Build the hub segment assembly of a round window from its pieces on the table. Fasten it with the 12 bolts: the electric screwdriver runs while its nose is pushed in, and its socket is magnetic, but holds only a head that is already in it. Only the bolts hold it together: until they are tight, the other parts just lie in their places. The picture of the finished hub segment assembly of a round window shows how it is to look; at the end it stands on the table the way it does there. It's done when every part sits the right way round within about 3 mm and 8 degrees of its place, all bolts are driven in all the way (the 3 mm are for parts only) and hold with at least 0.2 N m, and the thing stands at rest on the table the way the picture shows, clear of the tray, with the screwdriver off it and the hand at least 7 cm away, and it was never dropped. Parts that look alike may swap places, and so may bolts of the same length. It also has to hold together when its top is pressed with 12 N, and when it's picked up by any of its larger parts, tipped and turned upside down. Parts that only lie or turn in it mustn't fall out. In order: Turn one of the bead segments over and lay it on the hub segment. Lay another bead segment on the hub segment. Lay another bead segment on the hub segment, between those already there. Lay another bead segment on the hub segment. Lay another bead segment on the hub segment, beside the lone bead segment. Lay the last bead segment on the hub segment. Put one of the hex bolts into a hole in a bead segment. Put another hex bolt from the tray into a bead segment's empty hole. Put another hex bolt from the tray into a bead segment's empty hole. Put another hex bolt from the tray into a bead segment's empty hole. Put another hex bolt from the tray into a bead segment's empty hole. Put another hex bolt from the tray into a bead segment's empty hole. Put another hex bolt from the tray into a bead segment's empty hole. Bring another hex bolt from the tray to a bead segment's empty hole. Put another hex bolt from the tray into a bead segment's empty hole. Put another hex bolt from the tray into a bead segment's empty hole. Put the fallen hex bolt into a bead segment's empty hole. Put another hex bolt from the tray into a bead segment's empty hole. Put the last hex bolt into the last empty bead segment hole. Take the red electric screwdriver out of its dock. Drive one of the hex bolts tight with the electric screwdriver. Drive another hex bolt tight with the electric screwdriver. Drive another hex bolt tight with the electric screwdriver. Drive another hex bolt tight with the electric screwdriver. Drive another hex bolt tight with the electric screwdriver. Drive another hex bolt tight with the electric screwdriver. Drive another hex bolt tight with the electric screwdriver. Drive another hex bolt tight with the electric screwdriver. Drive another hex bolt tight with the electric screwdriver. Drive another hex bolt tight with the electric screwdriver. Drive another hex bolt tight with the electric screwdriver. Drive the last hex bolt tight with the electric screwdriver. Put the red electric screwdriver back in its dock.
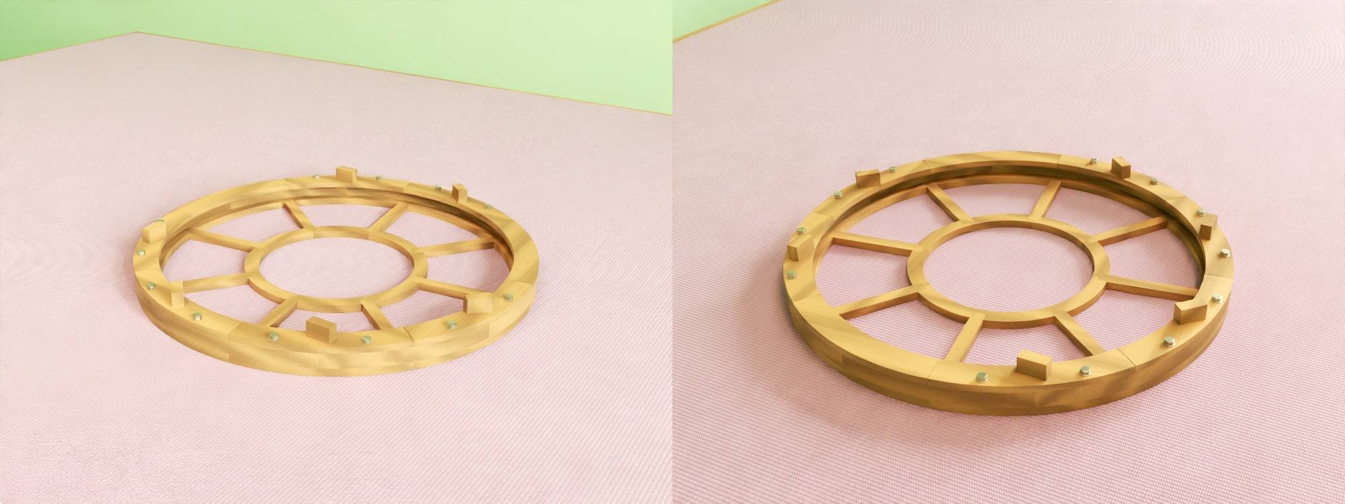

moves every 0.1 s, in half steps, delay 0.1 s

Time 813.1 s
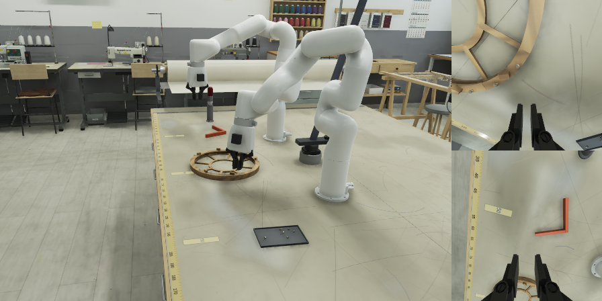C521 R464608726500600500589500545024e568522732 L513642575491598484589501455011e603522569

L496502413521472493500
L500500409523472493500
L504502414523474493500
L508504412523474495500
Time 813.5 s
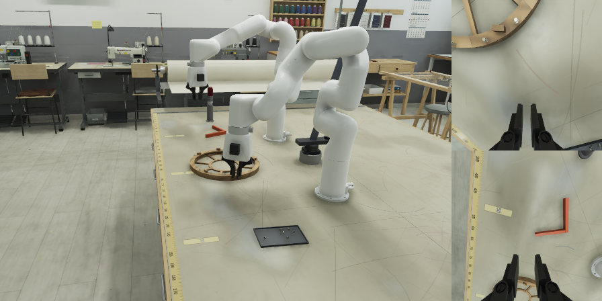C521 R464608726500600500589500545024e568522732 L511642556498600499597501475011e599521565

L511502415523476497500
L517502416525478497500
L524504410527478498500
L530504413529478498500
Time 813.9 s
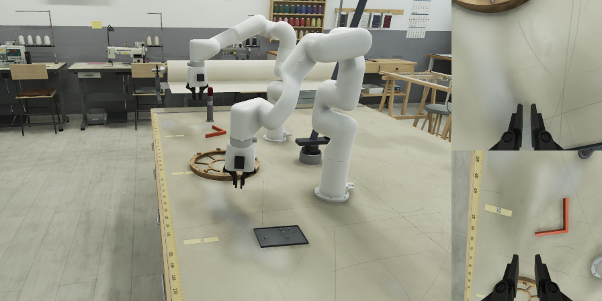C521 R464608726500600500589500545024e568522732 L514642537500599517600501493011e595522559

L534504414528478500500
L537504422528482502500
L540504425530486502500
L543504421530486502500
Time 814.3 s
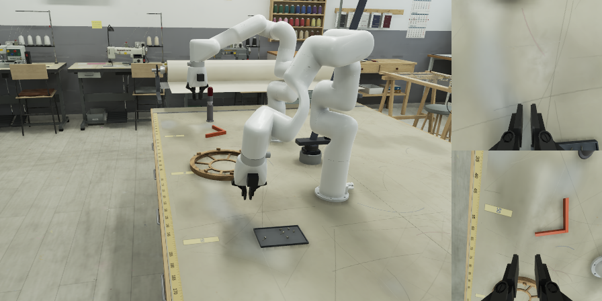C521 R464608726500600500589500545024e568522732 L521643520496593537600500509011e590523551

L549506424532492502500e477522430
L555508425532498504500
L558510429532500504500
L559512435534500505500
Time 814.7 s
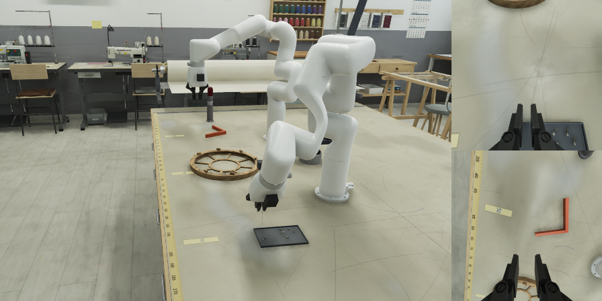C521 R464608726500600500589500545024e568522732 L531644503491582556599500515011e585527537

L560518442534500505500
L560520445534500505500
L550522458530502504500
L538522471522500503500
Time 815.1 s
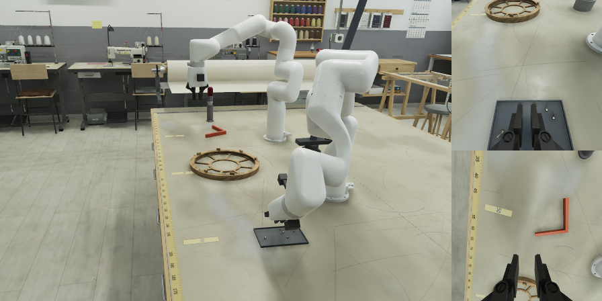C521 R464608726500600500589500545024e568522732 L544647490489566574599500515011e582538519

L520520485514500502500
L513516492
L504508497
L500506498
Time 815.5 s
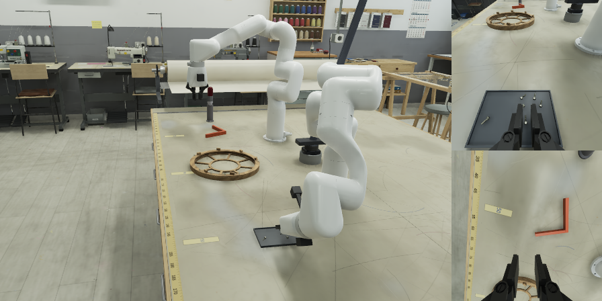C521 R464608726500600500589500545024e568522732 L550651486487557581599500515011e582545510

hold
hold
hold
hold
hold
